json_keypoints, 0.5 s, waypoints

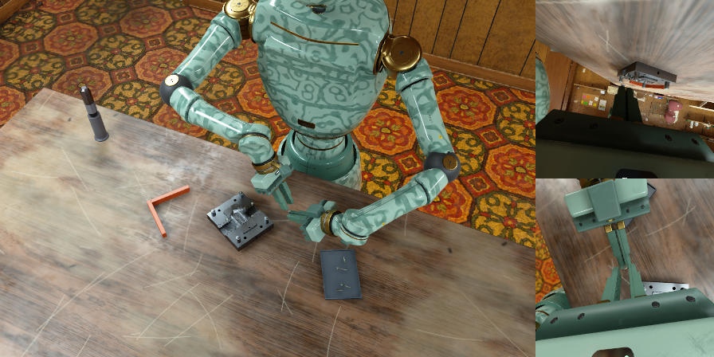R 505 78 121, 11 47 -88, 98 -21 1, 15. L 510 102 79, -17 -86 -48, 98 -20 0, 2. Base. Camera 1304 407 1279, -57 -27 -77, -41 91 -2
{"right": {"points": [491.9, 22.2, 226.6, 487.7, 82.1, 121.2, 522.0, 74.7, 121.5]}, "left": {"points": [530.5, 205.2, 137.4, 520.6, 100.0, 79.5, 499.3, 104.3, 79.5]}, "base": [0.0, 0.0, 0.000]}

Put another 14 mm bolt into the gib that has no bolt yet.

{"right": {"points": [492.7, 24.6, 222.4, 488.7, 84.8, 117.3, 523.0, 77.3, 117.5]}, "left": {"points": [530.4, 205.5, 137.2, 519.8, 100.4, 79.3, 499.8, 104.5, 79.3]}, "base": [-0.1, -0.2, 0.000]}
